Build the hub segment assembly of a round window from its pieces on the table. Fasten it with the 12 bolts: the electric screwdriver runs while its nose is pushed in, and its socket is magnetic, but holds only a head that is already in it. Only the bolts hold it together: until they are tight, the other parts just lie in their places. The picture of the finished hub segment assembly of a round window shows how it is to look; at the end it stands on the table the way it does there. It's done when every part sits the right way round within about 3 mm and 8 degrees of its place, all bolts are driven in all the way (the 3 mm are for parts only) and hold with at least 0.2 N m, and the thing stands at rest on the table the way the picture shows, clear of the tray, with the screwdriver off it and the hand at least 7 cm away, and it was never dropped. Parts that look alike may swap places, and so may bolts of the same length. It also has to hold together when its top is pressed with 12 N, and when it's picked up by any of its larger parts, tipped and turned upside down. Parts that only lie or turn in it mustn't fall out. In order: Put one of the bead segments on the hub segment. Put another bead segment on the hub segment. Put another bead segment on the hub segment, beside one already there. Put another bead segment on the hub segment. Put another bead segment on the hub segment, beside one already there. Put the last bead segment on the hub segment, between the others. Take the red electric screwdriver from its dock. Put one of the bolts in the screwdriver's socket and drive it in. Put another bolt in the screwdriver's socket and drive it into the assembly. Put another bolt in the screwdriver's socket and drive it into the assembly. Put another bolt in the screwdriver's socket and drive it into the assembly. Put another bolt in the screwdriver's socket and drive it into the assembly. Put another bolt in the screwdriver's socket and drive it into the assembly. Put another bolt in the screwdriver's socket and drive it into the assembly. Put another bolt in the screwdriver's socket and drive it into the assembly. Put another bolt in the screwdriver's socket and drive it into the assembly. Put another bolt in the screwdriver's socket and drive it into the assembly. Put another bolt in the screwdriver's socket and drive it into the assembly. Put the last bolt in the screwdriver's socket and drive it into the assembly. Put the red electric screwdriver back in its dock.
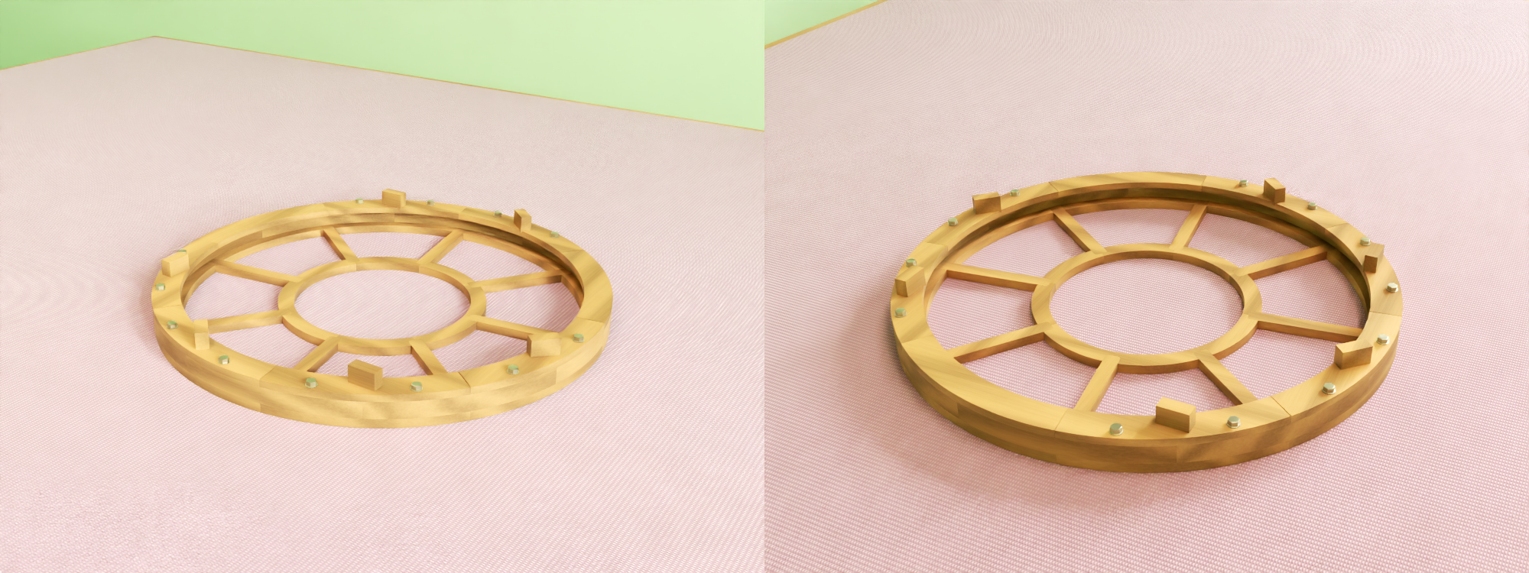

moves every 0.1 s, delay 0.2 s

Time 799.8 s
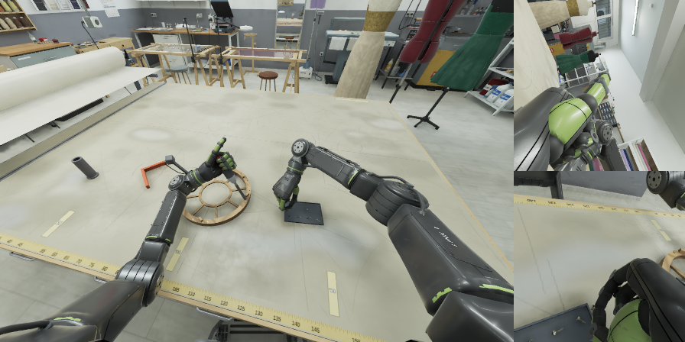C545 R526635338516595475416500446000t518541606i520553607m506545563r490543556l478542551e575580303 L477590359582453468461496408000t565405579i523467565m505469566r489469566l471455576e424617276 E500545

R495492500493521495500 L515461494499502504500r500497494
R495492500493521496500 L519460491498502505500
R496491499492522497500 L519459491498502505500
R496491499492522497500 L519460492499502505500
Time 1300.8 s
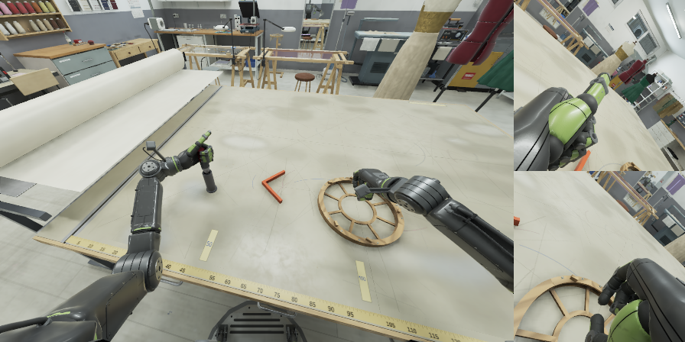C545 R581613340502598521507479597004t518533607i518561607m507543574r490540566l479539559e622585243 L462597371599503488488505401000t565404579i523467563m505470562r489471562l472456575e424615280 E500545

L500504499
L500503499
L499503499
L499504499e494499499
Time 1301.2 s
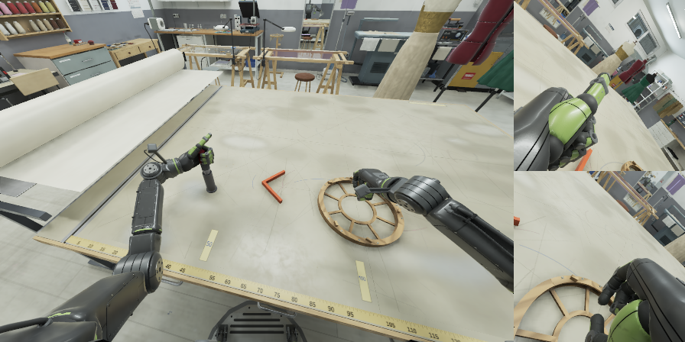C545 R581613340502598521507478597004t518533607i518561607m507543574r490540566l479539559e622585243 L462599370599503488488505401000t565404579i523467563m505470562r489471562l472456575e425616280 E500545

L499505499
L499498499l500501498e504500502
hold
hold
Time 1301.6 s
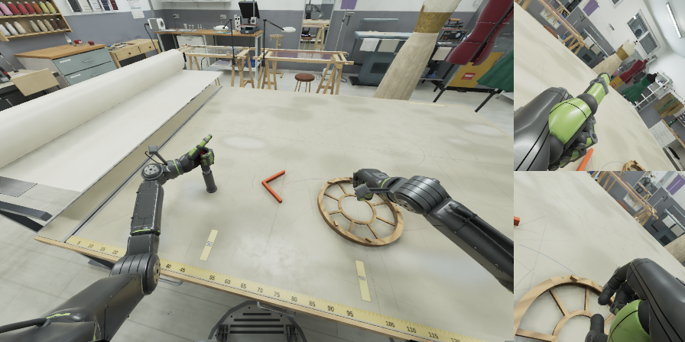C545 R581613340502598522507478597004t518533607i518561607m507543574r490540566l479539559e621585244 L463600371599504488488504401000t565404579i523467563m505470562r489471562l472456575e424616280 E500545

hold
Ll500500497
hold
hold
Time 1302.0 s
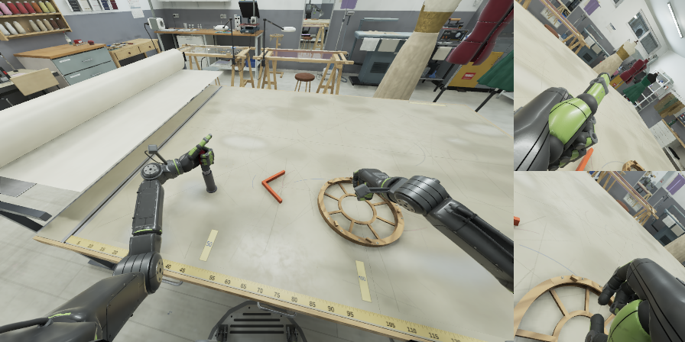C545 R581613340502598521507478597004t518533607i518561607m507543574r490540566l479539559e622585243 L462600370599504488488504401000t565404579i523467563m505470562r489471562l472456575e425616279 E500545

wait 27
Li499498496m500498496r500498497l500500498
Li499495510m500494511r500494510l500496504
L499499499i499480531m500478534r500478532l498487511
Li501456540m500454544r499458540l498479514
Li501459530m500447536r498453531l497479511
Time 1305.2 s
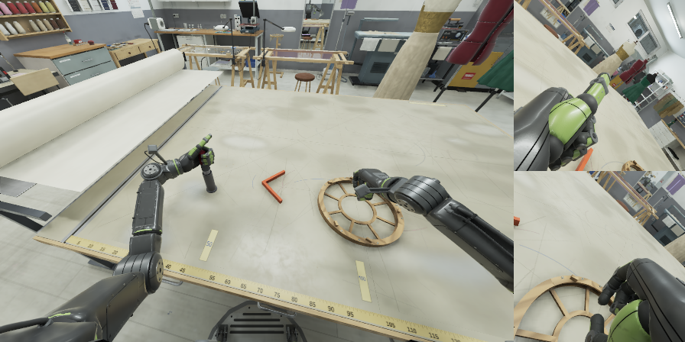C545 R581613340502598521507478597004t518533607i518561607m507543574r490540566l479539559e622585243 L462600370599504488488504401000t565404579i522462575m504465575r488466575l471452580e425616279 E500545

Li501473512m501464517r498472513l498488505
Li501489502m499485505r499489503l499494502
Lr500497501
Ll500499500
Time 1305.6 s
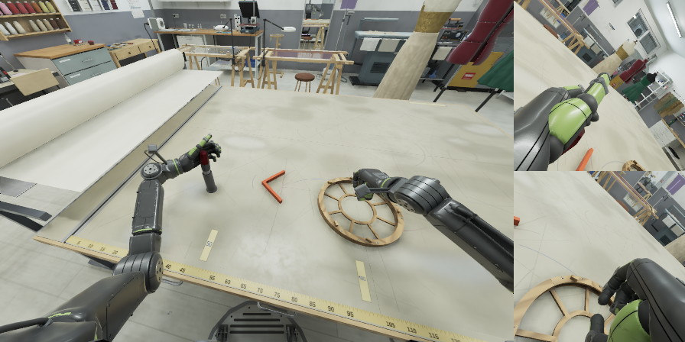C545 R581613340502598521507479597004t518533607i518561607m507543574r490540566l479539559e622585243 L462600370599504488488505401000t565404579i523423605m505417611r487424605l469432591e425616279 E500545

Li500499500
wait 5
Lt500500501i500496503m500499500
Lt501502502i502479508m500487506r499495503l499499501
Lt503505504i507454504m501461507r497475508l497489506
Lt504506505i510444488m501439494r494450503l491468507
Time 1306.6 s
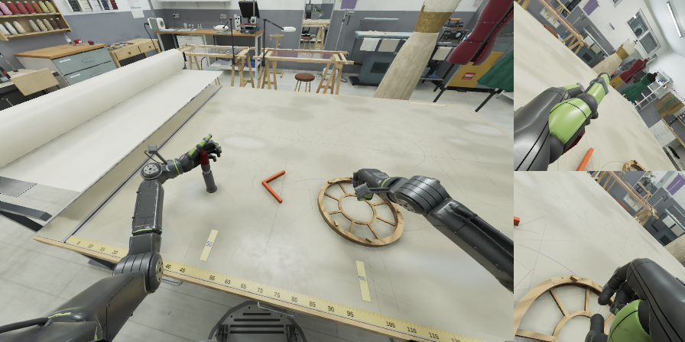C545 R581613340502598521507479597004t518533607i518561607m507543574r490540566l479539559e622585243 L462600370599504488487505401000t565404580i523419605m505416611r487422606l469431591e425616280 E500545

Lt504506504i509457480m501446484r492443489l486454496
Lt502503502m501468481r493459481l486459485
Lt500502502i502493493m500489490l491477484
Lm500495494r498492491
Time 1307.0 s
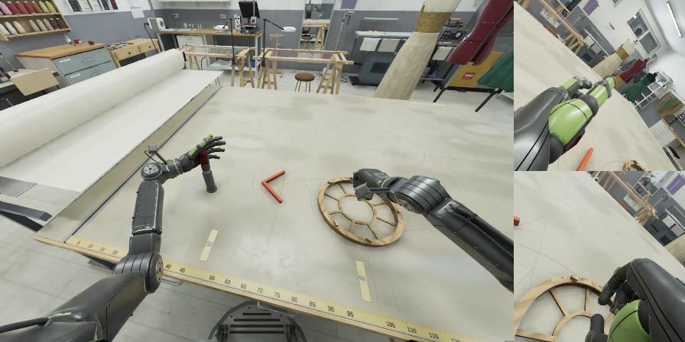C545 R581613340502598521507479597004t518533607i518561607m507543574r490540566l479539559e622585243 L462600370599504488487505401041t569411585i533357597m505351607r480364606l457391595e425616280 E500545

Lm500497496l499497497
hold
hold
L497498501
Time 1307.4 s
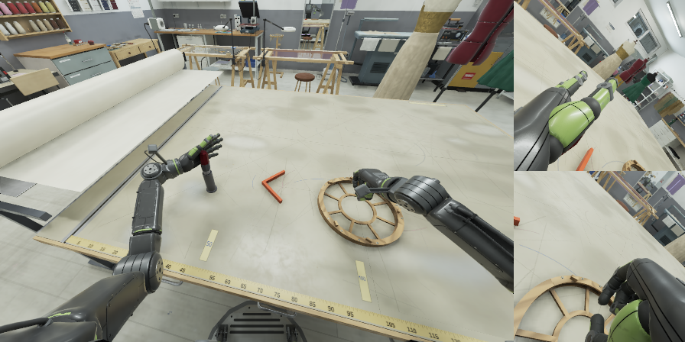C545 R581613340502598521507478597004t518533607i518561607m507543574r490540566l479539559e622585243 L462600370599504488487505401048t569412587i534355594m506344599r477352594l451377582e425616279 E500545

L491496505
L485494509
L482492511
L480490512
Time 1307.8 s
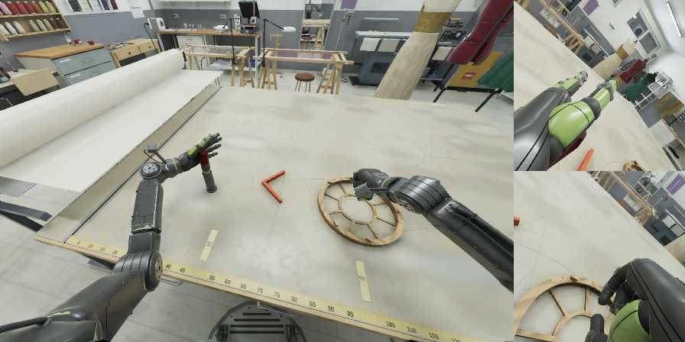C545 R581613340502598521507478597004t518533607i518561607m507543574r490540566l479539559e621585243 L460599372599504488487505401048t569412587i534355594m506343597r477352593l451376582e423613282 E500545

L474482516
L469475518
L467472519
L470474518
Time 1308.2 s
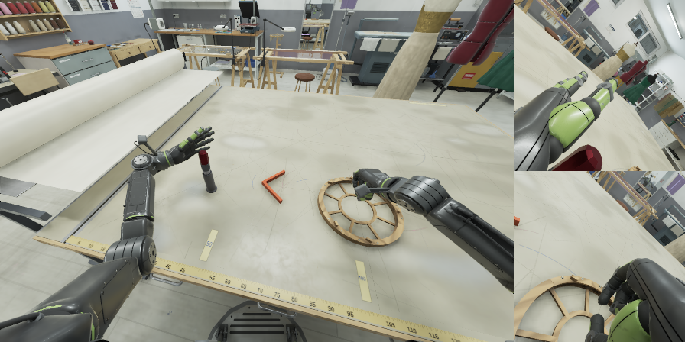C545 R581613340502598521507478597004t518533607i518561607m507543574r490540566l479539559e622585243 L452595378599504487487505401048t569412587i534355594m506343597r477352593l451376582e419607288 E500545

L477478514
L485486509
L492493504
L498497500
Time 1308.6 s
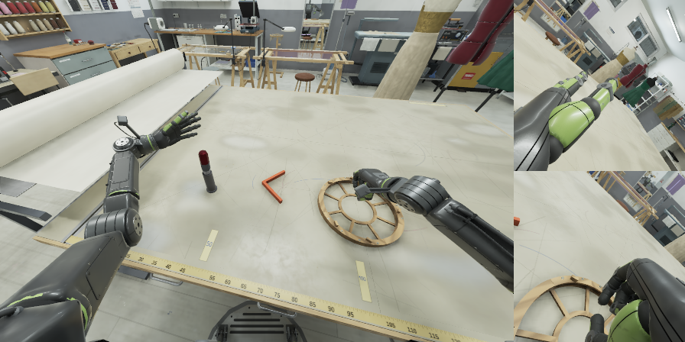C545 R581613340502598521507478597004t518533607i518561607m507543574r490540566l479539559e622585243 L440584386599504487487505401048t569412587i534355594m506343597r477352593l451376582e413593297 E500545

hold
hold
hold
hold
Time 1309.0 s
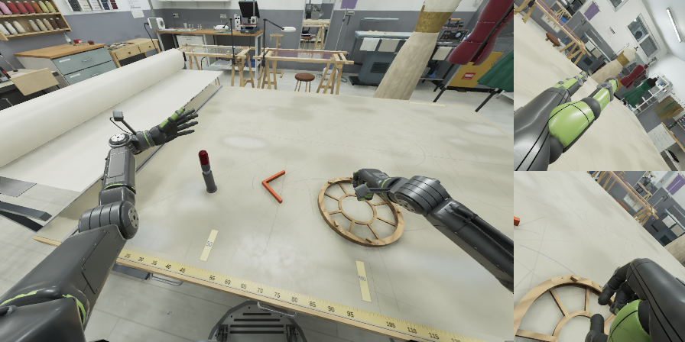C545 R581613340502598521507478597004t518533607i518561607m507543574r490540566l479539559e622584243 L438582387599504487487505401048t569412587i534355594m506343597r477352593l451376582e412590299 E500545

hold
hold
hold
hold
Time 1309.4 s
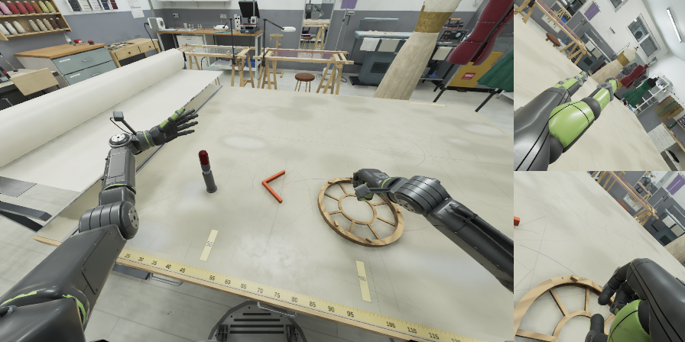C545 R581613340502598521507479597004t518533607i518561607m507543574r490540566l479539559e622584243 L438582387599504488487505401048t569412587i534355594m506343597r477352593l451376582e412590299 E500545

hold
hold
hold
hold
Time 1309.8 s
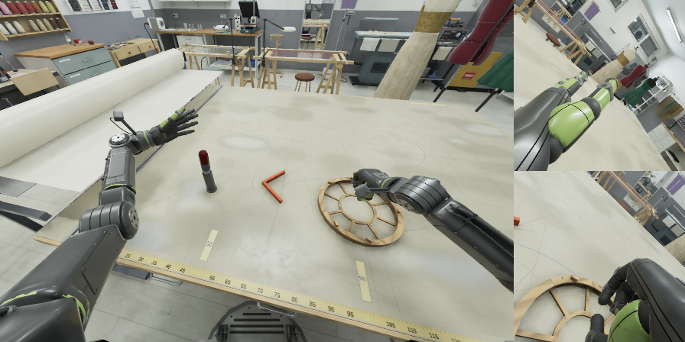C545 R581613340502598521507479597004t518533607i518561607m507543574r490540566l479539559e622584243 L438582387599504488487505401048t569412587i534355594m506343597r477352593l451376582e412590299 E500545

done
